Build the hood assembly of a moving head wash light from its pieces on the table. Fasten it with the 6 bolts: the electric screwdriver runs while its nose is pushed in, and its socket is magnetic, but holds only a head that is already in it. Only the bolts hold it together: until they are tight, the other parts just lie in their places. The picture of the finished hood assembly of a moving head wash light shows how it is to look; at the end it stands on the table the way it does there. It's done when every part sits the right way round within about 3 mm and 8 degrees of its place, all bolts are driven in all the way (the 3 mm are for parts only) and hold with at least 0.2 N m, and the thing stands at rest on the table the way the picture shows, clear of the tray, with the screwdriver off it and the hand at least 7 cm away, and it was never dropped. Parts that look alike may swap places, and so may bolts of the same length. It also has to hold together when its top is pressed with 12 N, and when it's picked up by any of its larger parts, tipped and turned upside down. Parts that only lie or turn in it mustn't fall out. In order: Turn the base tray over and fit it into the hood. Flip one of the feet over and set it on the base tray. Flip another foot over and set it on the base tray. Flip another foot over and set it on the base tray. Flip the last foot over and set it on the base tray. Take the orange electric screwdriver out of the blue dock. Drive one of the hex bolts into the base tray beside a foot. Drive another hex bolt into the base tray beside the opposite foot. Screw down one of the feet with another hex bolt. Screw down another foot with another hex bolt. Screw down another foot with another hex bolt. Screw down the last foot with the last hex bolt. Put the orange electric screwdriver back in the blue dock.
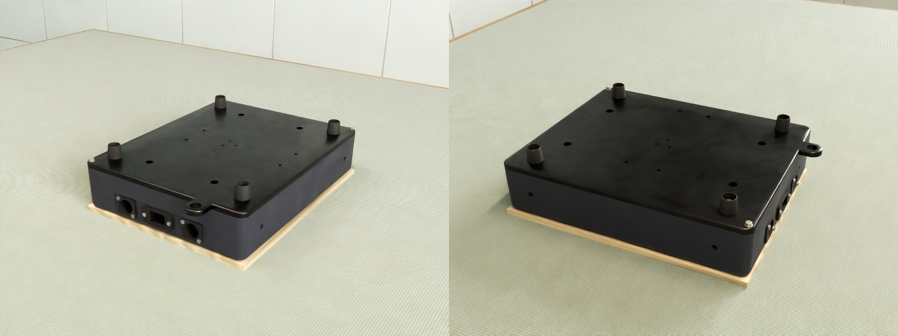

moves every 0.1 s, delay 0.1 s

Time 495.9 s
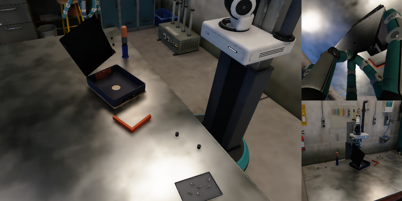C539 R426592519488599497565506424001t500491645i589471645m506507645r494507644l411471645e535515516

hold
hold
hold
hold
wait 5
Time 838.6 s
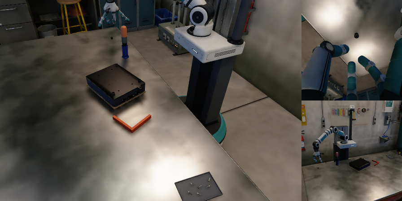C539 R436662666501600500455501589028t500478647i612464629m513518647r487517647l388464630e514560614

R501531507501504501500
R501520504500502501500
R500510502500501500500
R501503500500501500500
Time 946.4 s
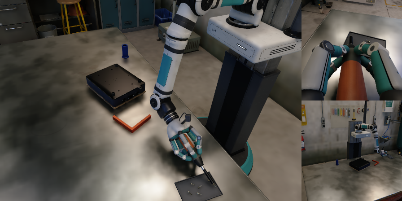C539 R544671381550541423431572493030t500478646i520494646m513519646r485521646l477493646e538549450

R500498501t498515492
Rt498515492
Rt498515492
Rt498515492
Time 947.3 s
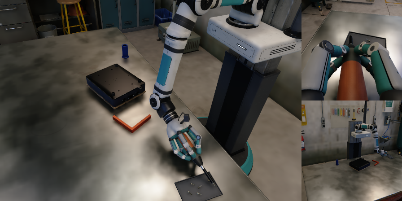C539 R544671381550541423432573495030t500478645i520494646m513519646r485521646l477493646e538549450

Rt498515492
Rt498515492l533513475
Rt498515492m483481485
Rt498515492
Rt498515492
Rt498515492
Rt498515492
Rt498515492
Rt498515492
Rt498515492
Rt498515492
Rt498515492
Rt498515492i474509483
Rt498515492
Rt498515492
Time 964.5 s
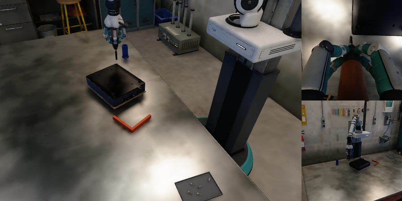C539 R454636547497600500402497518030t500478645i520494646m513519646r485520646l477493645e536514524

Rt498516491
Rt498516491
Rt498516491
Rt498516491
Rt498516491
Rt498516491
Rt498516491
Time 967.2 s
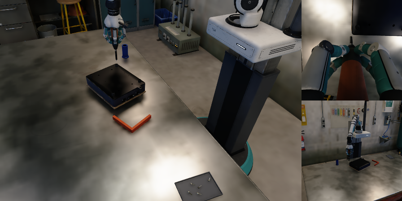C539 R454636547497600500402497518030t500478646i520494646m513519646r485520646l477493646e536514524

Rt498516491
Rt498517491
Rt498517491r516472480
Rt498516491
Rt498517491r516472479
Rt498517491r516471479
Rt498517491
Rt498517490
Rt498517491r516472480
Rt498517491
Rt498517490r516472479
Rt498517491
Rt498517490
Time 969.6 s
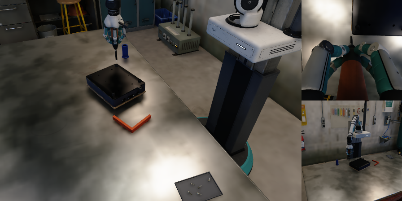C539 R454636547497600500402497518030t500478646i520494646m513519646r485520646l477493646e536514524

Rt498517491
Rt498517490r516471479
Rt498517490
Rt498517490
Rt498517490r516472480
Rt498517490
Rt498517491
Rt498517491
Rt498517491
Rt498517490
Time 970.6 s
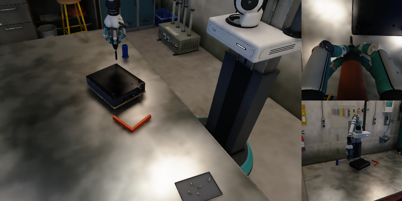C539 R454636547497600500402497518030t500478646i520494646m513519646r485520646l477493646e536514524

Rt498517490r516471479
Rt498517490
Rt498517491r516472480
Rt498517491
Rt498517491
Rt498517490m482480484
Rt498517490r516471479
Rt498517490
Rt498517491r516472480
Rt498517490r515472480
Rt498517491
Rt498517491r516472480
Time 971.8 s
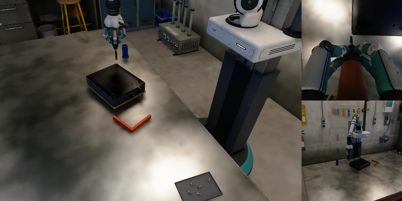C539 R454636547497600500402497518030t500478646i520494646m513519646r485520646l477493646e536514524

Rt498517491
Rt498517490
Rt498517490
Rt498517490
Rt498517491
Rt498517491
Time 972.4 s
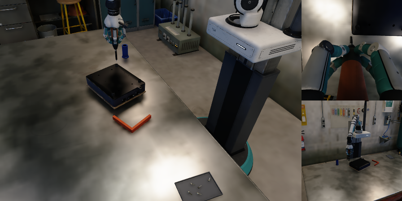C539 R454636547497600500402497518030t500478646i520494646m513519646r485520646l477493646e536514524

Rt498517491
Rt498517490
Rt498517490
Rt498517490
Rt498517491
Rt498517491
Rt498517491
Rt498517490
Rt498517490
Rt498517490l530513479
Rt498517491
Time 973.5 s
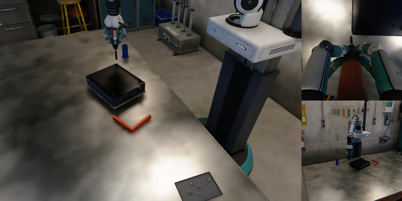C539 R454636547497600500402497518030t500478646i520494646m513519646r485520646l477493646e536514524

Rt498517491
Rt498517490
Rt498517490
Rt498517490
Rt498517490
Rt498517490
Rt498517491
Rt498517491
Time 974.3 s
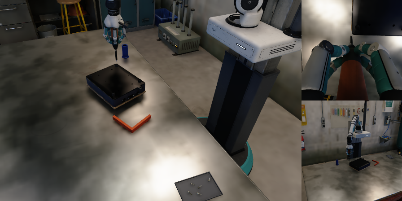C539 R454636547497600500402497518030t500478645i520494646m513519646r485520646l477493646e536514524

Rt498517490
Rt498517490
Rt498517490
Rt498517490
Rt498517490
Rt498517490
Rt498517490
Rt498517490
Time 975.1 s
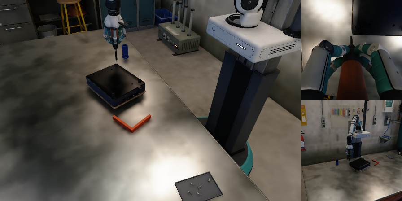C539 R454636547497600500402497518030t500478645i520494646m513519646r485520646l477493646e536514524

Rt498517490l530514479
Rt498517490
Rt498517490
Rt498517490
Rt498517490r515472480
Rt498517490
Rt498517490
Rt498517490
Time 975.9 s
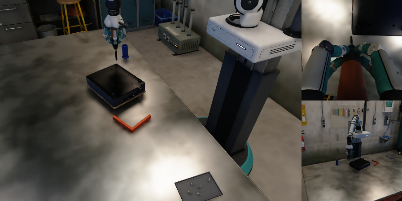C539 R454636547497600500402497518030t500478645i520494646m513519646r485520646l477493646e536514524

Rt498517490
Rt498517490
Rt498517490
Rt498517490
Rt498517490
Rt498517490
R501498499t498517490
R500497497t498517490
R499497494t498517490
R499498493500500499500t498517490
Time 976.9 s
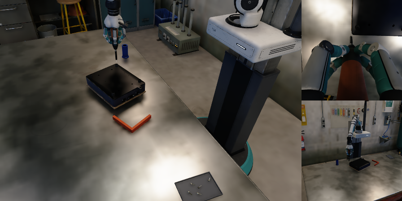C539 R454636546497600500402497518030t500478645i520494646m513519646r485520646l477493646e536515524

R499499494t498517490
R500499497t498517490
R501500499t498517490
R502501500t498517490
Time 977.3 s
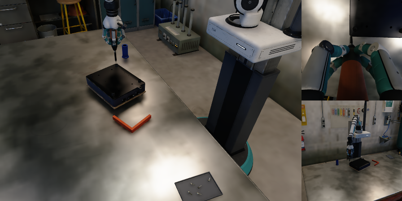C539 R453637545498600500402498518030t500478645i520494646m513519646r485520646l477493646e535515523

R502501500t498517490
R501500499t498517490
R501500499t498517490
R501500499t498517490
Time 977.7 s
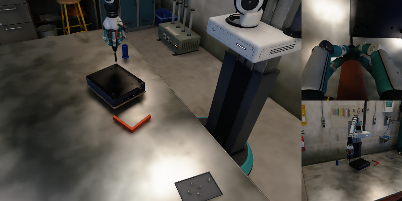C539 R453638544498600500402498518030t500478645i520494646m513519646r485520646l477493646e535516523

R502500500t498517490
Rt498517490
Rt498517490
Rt498517491
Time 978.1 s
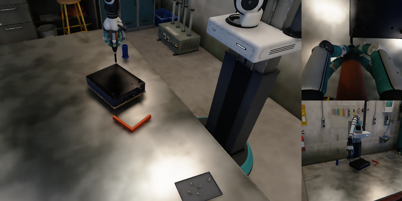C539 R454639544498600500402498518030t500478646i520494646m513519646r485520646l477493646e534516523

Rt498517491
Rt498517490
R501498499t498517490r516472480
R501500499t498517490
R501501499t498517490
R501500500t498517490
R501499500t498517490
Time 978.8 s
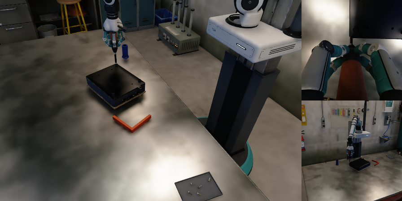C539 R453640544498600500402498518030t500478645i520494646m513519646r485520646l477493646e534517523

R501499500t498517490
R501500500t498517490
R501500500t498517490
R502500499t498517490
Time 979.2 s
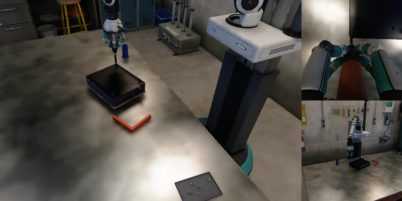C539 R453641544498600500402498518030t500478645i520494646m513519646r485520646l477493646e534517523

R502501499t498517491
Rt498517491r515473481
R501502500t498517490
Rt498517490m483480484
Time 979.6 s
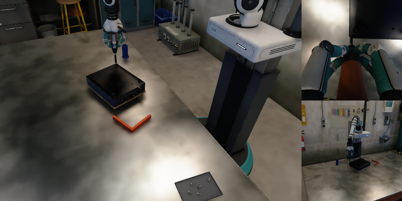C539 R453641544498600500402498518030t500478645i520494646m513519646r485520646l477493646e534518523

Rt498517490r516472480
R502502500499500500500t498517491r515472481
Rt498517491
Rt498517490r515473481
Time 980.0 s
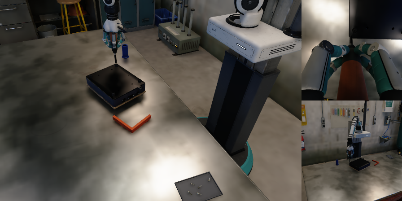C539 R453641544498600500402498518030t500478645i520494646m513519646r485520646l477493646e534518524

Rt498517490
R502502499t498517490
Rt498517491
Rt498517491
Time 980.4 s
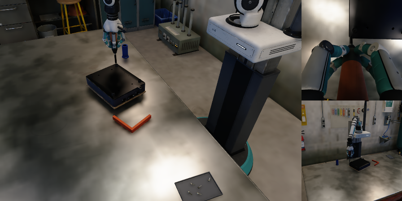C539 R453641544498600500402498518030t500479645i520494646m513519646r485520646l477493646e534518524

Rt498517490
Rt498517490
Rt498517490
Rt498517491
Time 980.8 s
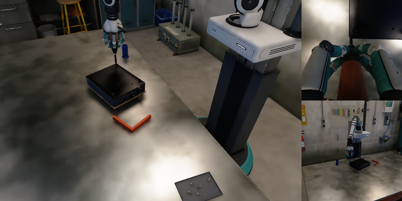C539 R453642544498600500402498518030t500478645i520494646m513519646r485520646l477493646e534518524

R502502499t498517491
Rt498517490
R502502500t498517490
R502502500t498517490
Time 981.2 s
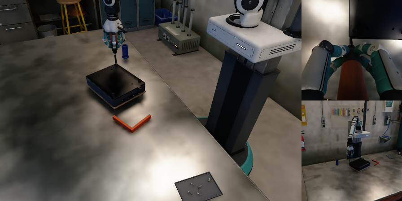C539 R453642544498600500402498518030t500478645i520494646m513519646r485520646l477493646e533518524

Rt498517490
R502502499t498517491
Rt498517491
R502503499t498517490
